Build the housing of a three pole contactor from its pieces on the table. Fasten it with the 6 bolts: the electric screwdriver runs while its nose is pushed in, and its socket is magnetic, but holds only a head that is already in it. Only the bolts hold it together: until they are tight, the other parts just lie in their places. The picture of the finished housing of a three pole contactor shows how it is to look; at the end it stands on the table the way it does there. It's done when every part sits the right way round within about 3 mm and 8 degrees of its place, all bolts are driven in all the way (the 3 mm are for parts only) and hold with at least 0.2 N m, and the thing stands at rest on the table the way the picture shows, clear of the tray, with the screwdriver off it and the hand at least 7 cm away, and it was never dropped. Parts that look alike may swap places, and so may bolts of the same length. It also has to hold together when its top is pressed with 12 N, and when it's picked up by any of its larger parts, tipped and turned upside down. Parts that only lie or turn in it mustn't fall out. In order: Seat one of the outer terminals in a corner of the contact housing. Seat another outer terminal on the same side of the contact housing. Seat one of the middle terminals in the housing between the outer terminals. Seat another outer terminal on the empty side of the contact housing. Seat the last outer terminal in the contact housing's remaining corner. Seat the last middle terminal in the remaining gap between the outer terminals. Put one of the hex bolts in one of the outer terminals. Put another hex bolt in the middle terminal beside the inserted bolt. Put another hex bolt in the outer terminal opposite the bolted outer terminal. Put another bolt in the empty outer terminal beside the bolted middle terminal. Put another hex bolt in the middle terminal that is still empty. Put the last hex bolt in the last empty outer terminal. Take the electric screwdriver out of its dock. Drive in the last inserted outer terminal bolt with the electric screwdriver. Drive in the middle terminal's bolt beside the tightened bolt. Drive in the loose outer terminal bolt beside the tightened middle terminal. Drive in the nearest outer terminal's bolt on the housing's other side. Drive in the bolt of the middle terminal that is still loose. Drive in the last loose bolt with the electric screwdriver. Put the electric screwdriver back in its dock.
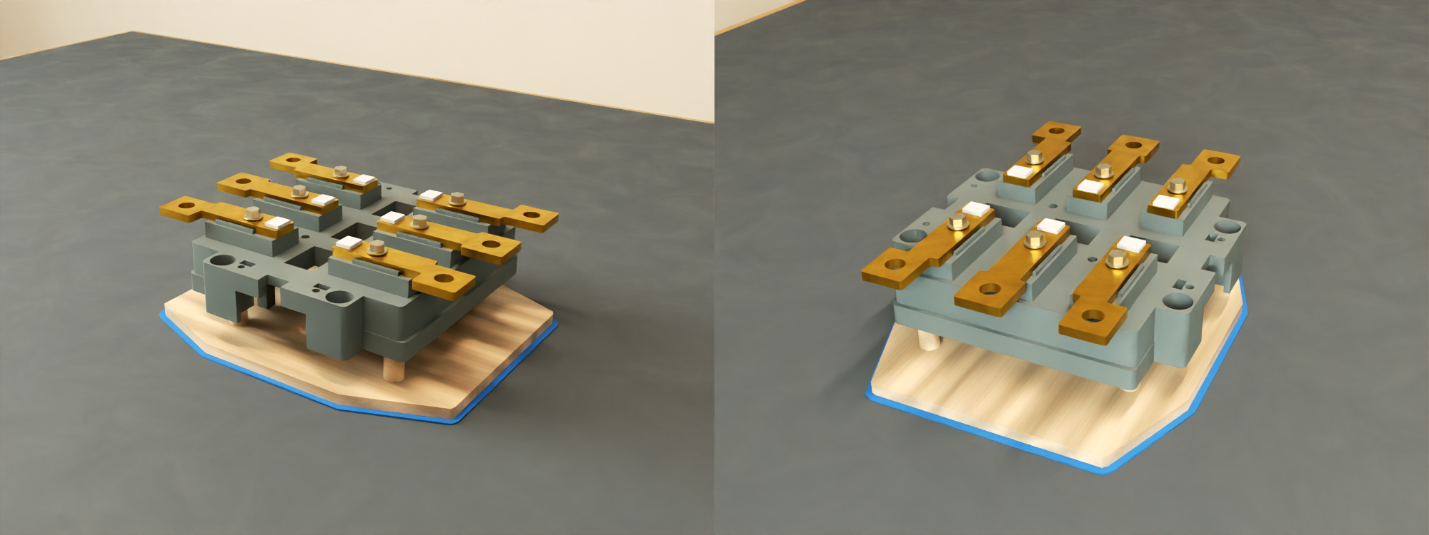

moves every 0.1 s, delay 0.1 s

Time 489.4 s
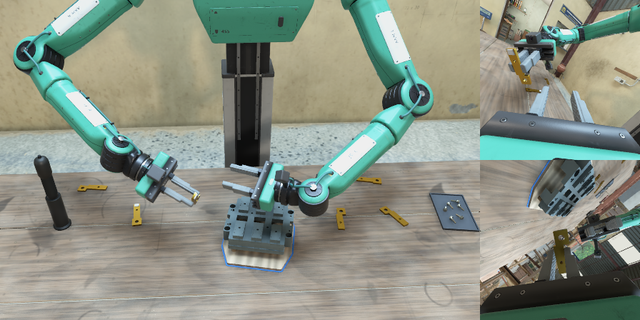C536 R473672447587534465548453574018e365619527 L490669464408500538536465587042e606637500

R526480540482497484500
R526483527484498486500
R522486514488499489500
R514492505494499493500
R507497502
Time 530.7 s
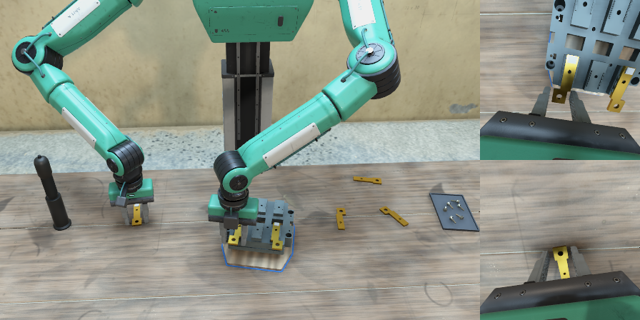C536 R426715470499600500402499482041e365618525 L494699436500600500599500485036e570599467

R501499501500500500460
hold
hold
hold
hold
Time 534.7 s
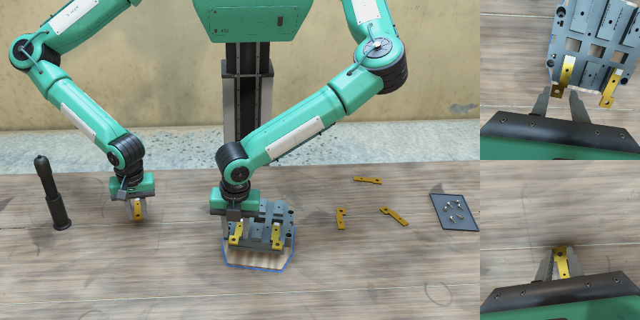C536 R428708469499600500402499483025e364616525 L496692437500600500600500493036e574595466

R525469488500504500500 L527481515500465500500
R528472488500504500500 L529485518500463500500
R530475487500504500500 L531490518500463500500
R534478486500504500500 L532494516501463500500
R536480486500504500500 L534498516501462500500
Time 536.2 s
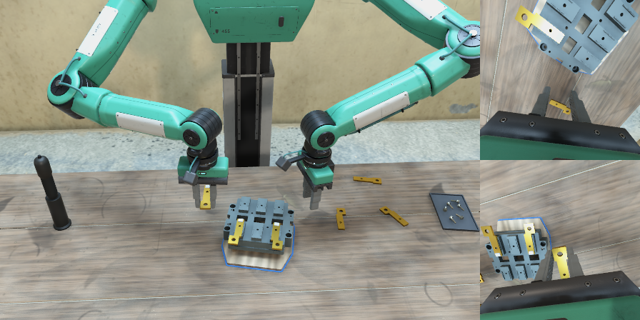C536 R479679446499600500400499505025e398627492 L544688460500600500468500595036e626595484

R536500485500504499500 L527514516500463500500
R536505486499504500500e539507487 L527515515500463500500
R536511487499504500500 L527518514500462500500
R531518489500503500500 L525519513500464499500
R524522491500503500500 L522520512500467499500
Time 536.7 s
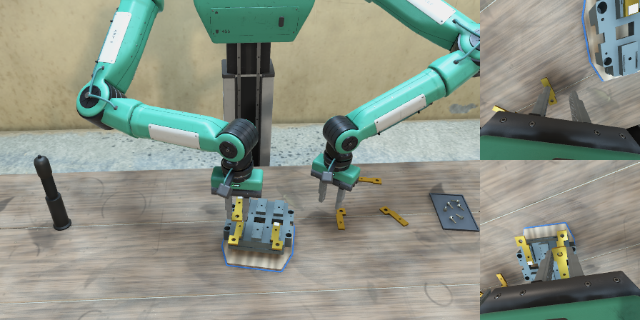C536 R498682438500600500401500512025e417630484 L559697467499600500415499553036e638601497

R516524493 L517520509499473500500e507510515
R509522495499501499500 L512520506499479500500
R504517497 L507517503500487500500
R502512498 L504513503500493500500
R501506500 L502507502
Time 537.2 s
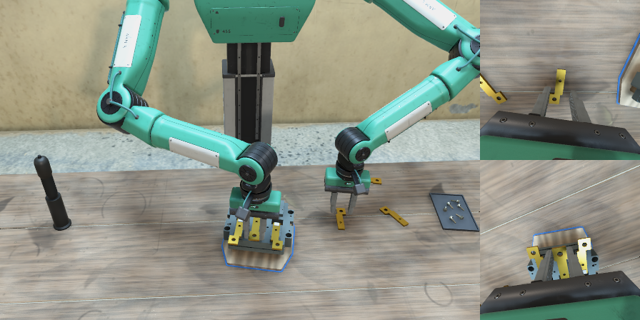C536 R506693434500600500401500515025e427633483 L568708471500600500401500511036e641607504

R500502501 L501503502
L499501501
hold
hold
hold
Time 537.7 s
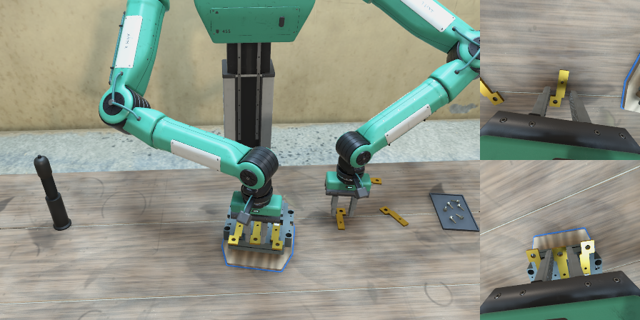C536 R507695433500600500401500515025e428633483 L568710471499600500400499509036e641608505

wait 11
R499501501501501500500
R499503501501502500500
R499504501501502500500
R498504501
R499503501
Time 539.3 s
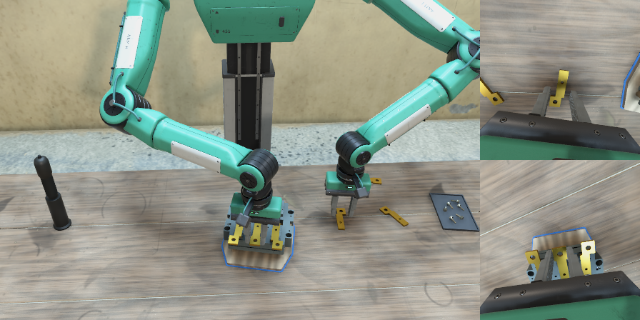C536 R507696433500600501401500517025e429633484 L568710471499600500400499509036e641608505

R500501501
R501501501
R502500501
R502500501
R501501501500500499500
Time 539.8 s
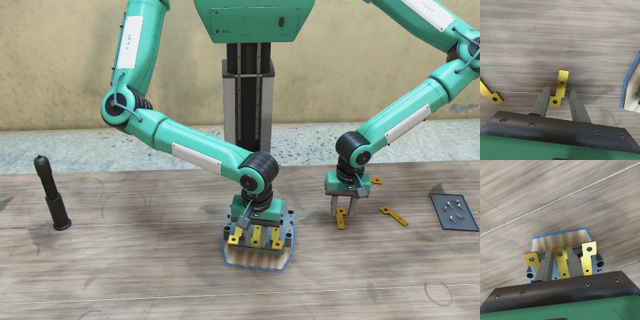C536 R507698433499600501401499517025e430634484 L568710471499600500400500509036e641608505

R500500501
hold
R499500501
hold
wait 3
Re494474479
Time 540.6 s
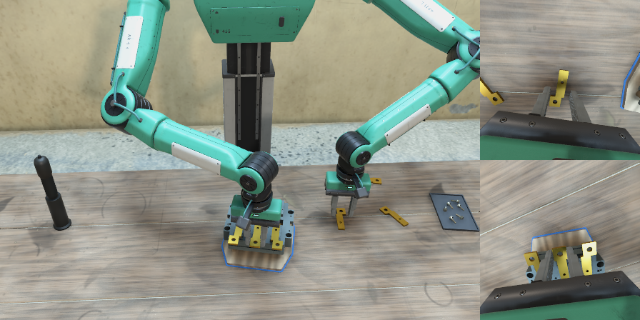C536 R507698433500600501401500517025e429634484 L568710471499600500400499509036e641608505

hold
L500499500
hold
hold
hold
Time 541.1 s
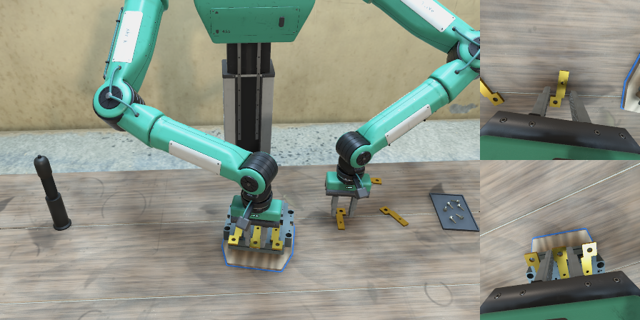C536 R507698433500600501401500517025e427627478 L568710471499600500400499509036e641608505

hold
hold
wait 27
R500500501500500500514
R500500501500500500511 L499502501
L499505501500499499500
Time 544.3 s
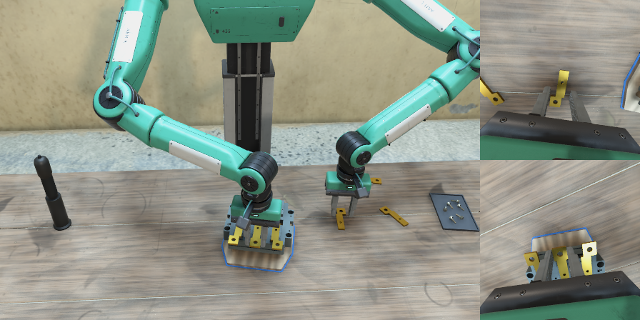C536 R507698433500600501401500517037e427627478 L568710471499600500400499509036e641608505

L499509502500498499500
L498511501500497499500
L498509501
L499506501
L500503501500500500500
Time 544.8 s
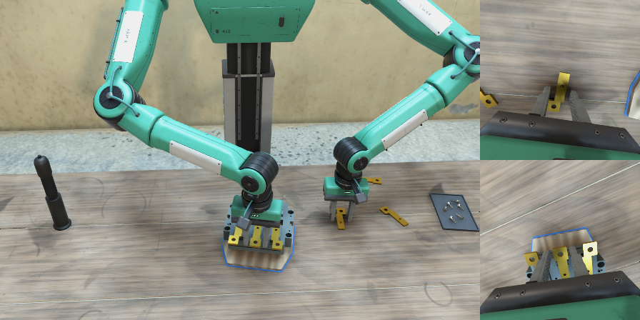C536 R507698433500600501401500517036e427627478 L568715471501600500400501506036e639611505

hold
hold
L499498501500500500464
hold
hold
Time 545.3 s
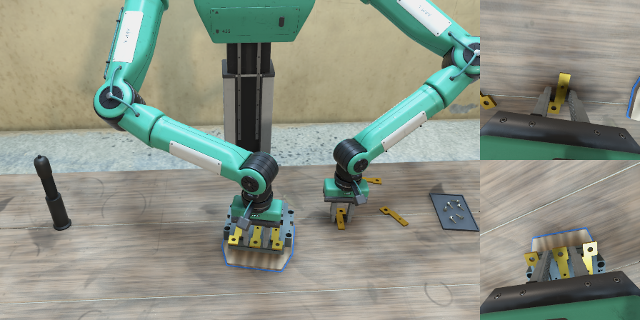C536 R507698433500600501401500517036e427627478 L568716471501600500400501506022e639611505

hold
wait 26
R499495501 L499494498500501501500
R499490502 L499487494500503502500
R500481503500503496500 L497479484499508507500
R502474505501506492500 L495473476497514512500
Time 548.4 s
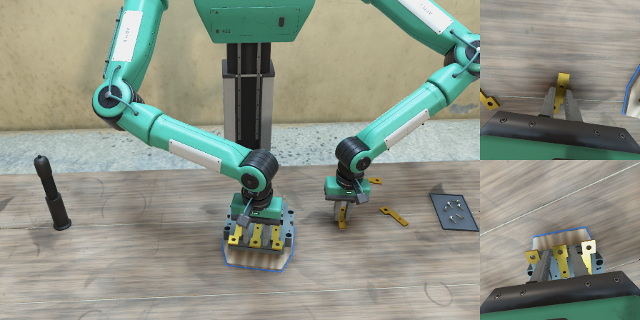C536 R507695434500600501401500517036e427626478 L568712469498600500400498509017e640610505

R503472506502510485500 L494472470496521518500e512479500
R505474509503513479506 L492474469494525522500
R506476512505515475500 L492475467491527523500
R508476514507516474500 L491475467488526524500
R509479518508516474500 L491472469485525524500
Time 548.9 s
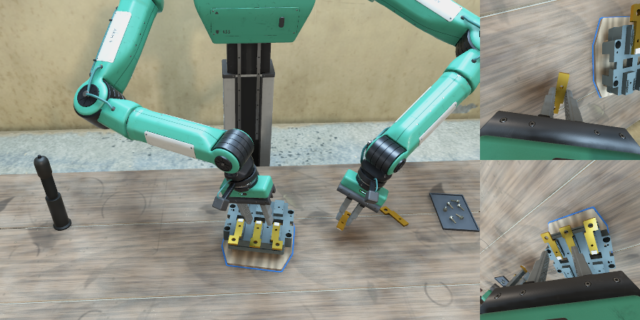C536 R510682438533594503413530538042e414629484 L564699453463593498419469549017e646601506

R509482520510515474500 L490468473483524524500
R509485522511514473500e482523538 L487465485481523523500
R509486523512514473500 L483464498479522523500
R510489524514513474500 L480465513477520523500
R512491523515511474500 L480467523476519523500
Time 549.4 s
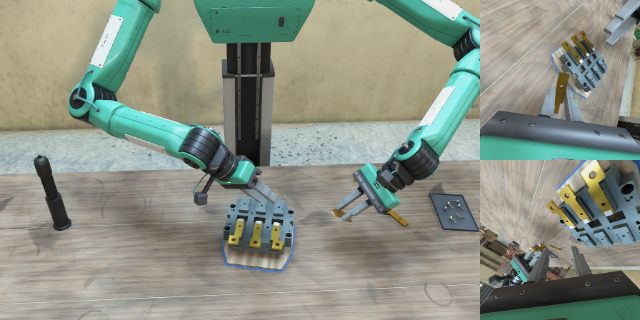C536 R515674448573568504447553566042e403639502 L557682445427568495462466586017e649605513

R515493521516509473500 L481472530475517523500
R518495520516508473500 L481475533473515523500
R520495517517507474500 L479477533472512523500
R520494515517506474500 L476478532472510523500
R521495513516504477500 L472479527473507522500
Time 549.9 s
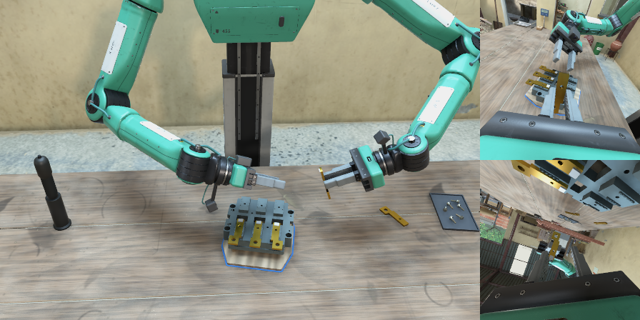C536 R524670458596526505483547586042e406651521 L548668459405531494495503600017e651616531

R521497511513502481500 L472482520475505520500
R516498507509501487500 L477487512481503514500
R510500504505501493500 L486492505489501509500
R504500503 L492496502495500504500
R501499502500500499500
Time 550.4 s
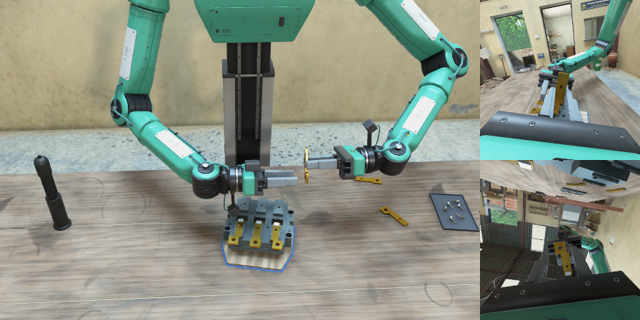C536 R533669461600500504496534594042e419660531 L538662466400502494496534594017e644630541

hold
hold
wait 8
R500499501
R504499501
R508499501
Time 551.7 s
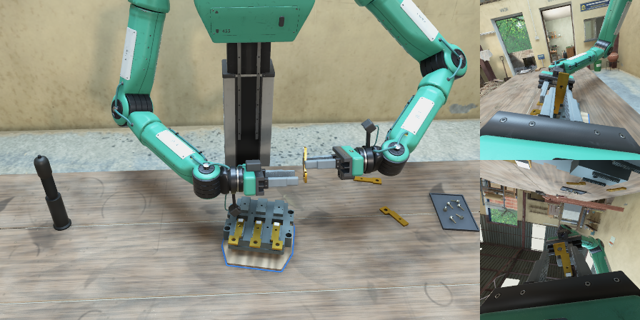C536 R533669462600500504496534594042e419660531 L537662466400502494496534594017e643631542

R513498502500499500500
R514498502
R512498502
R507499502
hold
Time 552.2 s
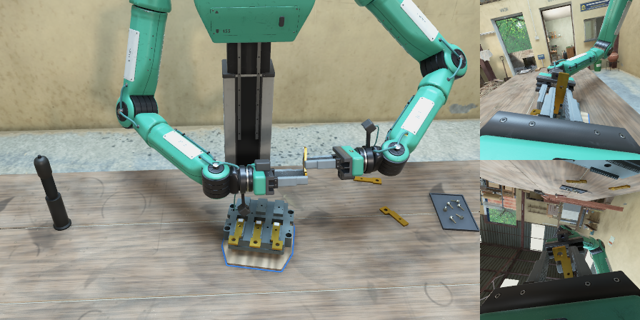C536 R539669462600500505495534594042e423660529 L537662466400502494496534594017e643631542

R500499501
R500499501500500500460
R500499501500500500460
R499499501500500500466
hold
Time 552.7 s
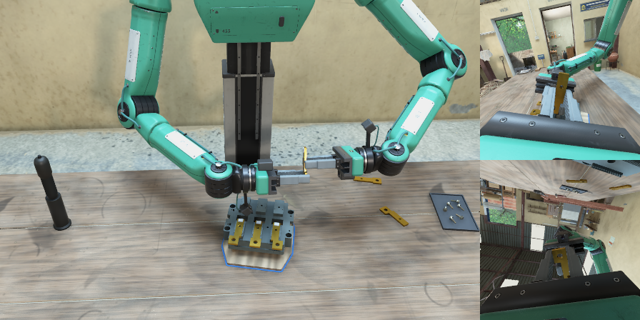C536 R540669462600500505495534594024e424660529 L537662466400502494496534594017e643631542

hold
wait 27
L500499500500500500519
hold
L499499501
hold
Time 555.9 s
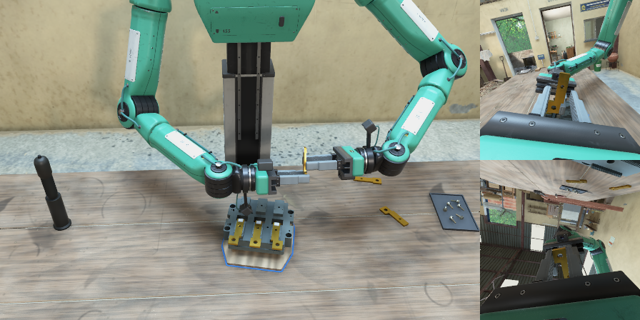C536 R540669462600500505495534594024e424660529 L538662466400502494496534594036e643631541

hold
R498499500 L503500502
R496499498 L508500502499501499500
R491499490504500503500 L517501503498501496500
R486499481509501507500 L525503503497500492500
R483501472516502513500e483485470 L531507504494501486500e522472502
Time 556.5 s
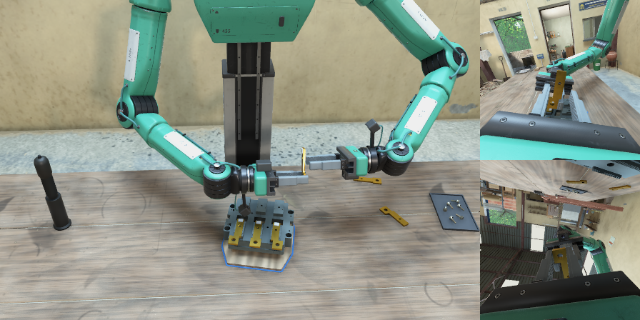C536 R539669460600501505495532595024e423660528 L541662467400504495497536593036e645629542

R483504468522503519500 L533509504492502481500
R482503467526506522500 L533511504492502479500
R480501470527508523500 L533513505492503478500
R477500480527510524500 L534514505492504478500
R474500492526512524500e476470471 L534515506492505478500
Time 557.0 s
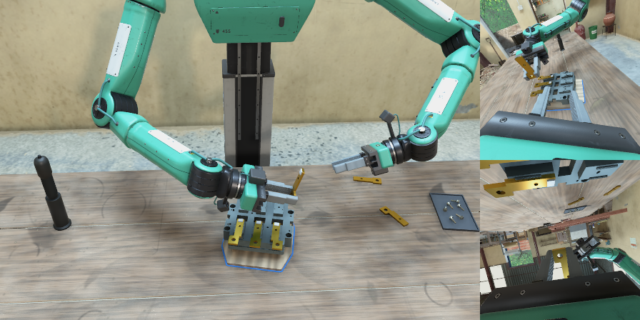C536 R530671444595532504499491600024e412648508 L558668468406535495513546588036e656614544

R474501508525515523500 L534517506492505478500
R476502521524517523500 L534519506493506478500
R478503530523519523500 L534520506494507478500
R479504533522521523500 L534519505494507478500
R480507535520522523500 L533520504494507478500
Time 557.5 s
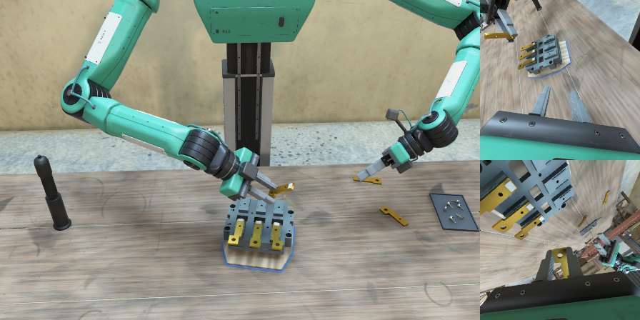C536 R517672449575567502536457582024e399635499 L577678471426568497540547579036e662602544

R482508536518524523500e501502501 L531521504495508478500
R484509536515525523500 L530522504496509478500
R486509536514526523500 L530522504497509478500
R486510535512527523500 L528523504497510478500
R486513533509529523500 L526525504498510478500
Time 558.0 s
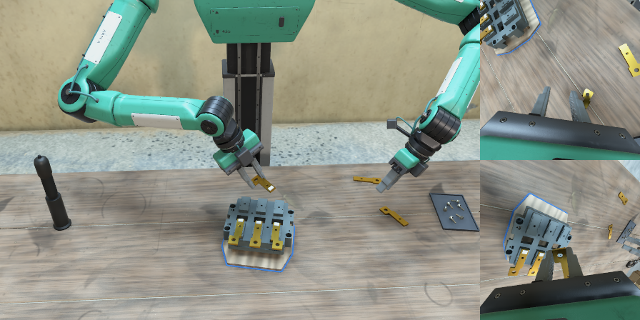C536 R509676467542591500582461542024e399635500 L594689472457590499567533567036e663599543

R486518529506528522500 L523527504499510478500
R486522525505527520500 L521528504499509479500
R488527518503523517500 L516526503499508482500
R492529512502517513500 L510523502500506486500
R495526507501509508500 L505518501500504491500
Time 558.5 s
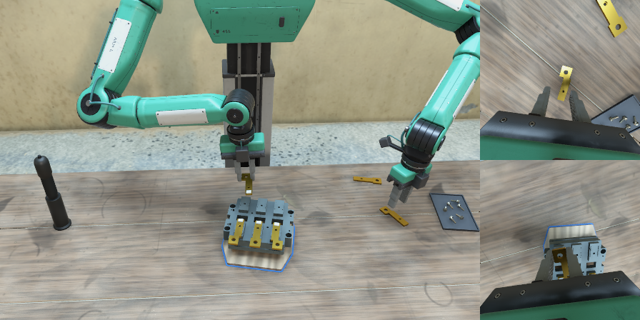C536 R502686480507600499600493493024e408643503 L606703473492600500584507553036e660604539

R497520504500504503500 L502514502500502496500
R498513502 L500508502
R499506501 L499504502
hold
hold
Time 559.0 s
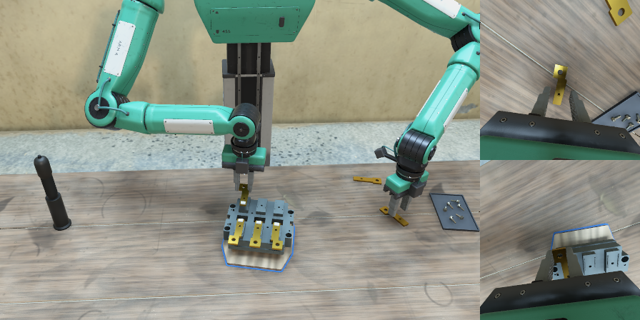C536 R501696481499600499599501484024e411646505 L608710474500600500587500550036e657608537

R500499501
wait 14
R499502501
R498506501500501500500
R498507501
R498505500
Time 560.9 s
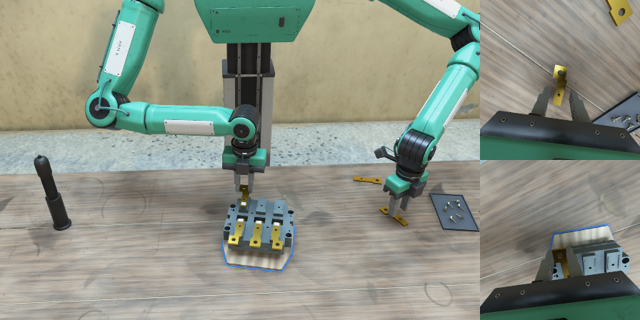C536 R501697481500600499599500484024e411646506 L608710474500600500587500550036e657608537

R500503500
hold
R501502501
R502501500
L499499501
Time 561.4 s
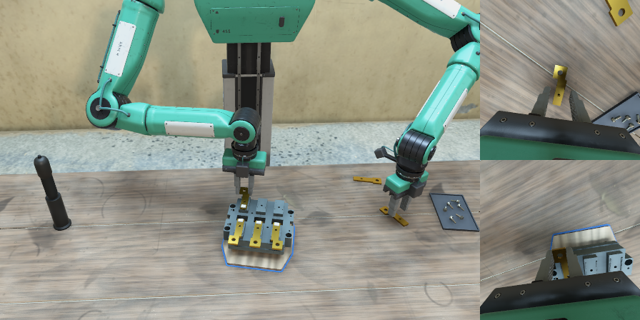C536 R501699481499600499599501484024e411646506 L608710474500600500587500550036e657608537

R500499501
R499500501
hold
hold
hold
hold
hold
R499500501
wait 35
R499500501500500500514
R499500501500500500513 L500501501500501499500
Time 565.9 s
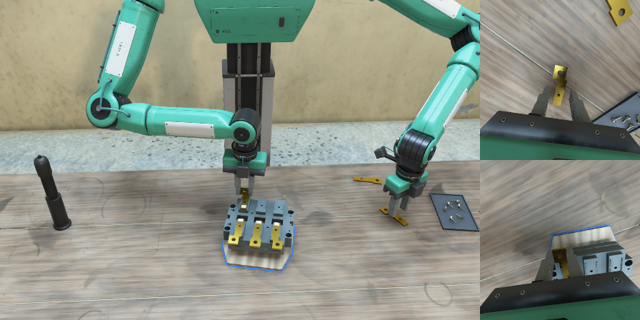C536 R501699481500600499599500484024e412647506 L608710474500600500587500550036e657608537

L500505501500502499500
L499509501500503500500
L499511502500503500500
L500509502500502500500
L499505501
